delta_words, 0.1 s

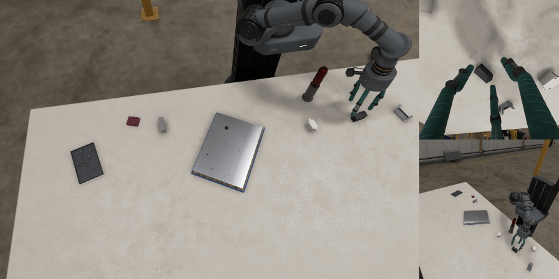R 588 952 555, 5 99 -16, -34 17 93, 77. Base. Camera 1002, -2 92 40, 100 2 0

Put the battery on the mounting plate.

R right 3 down 10 near 2
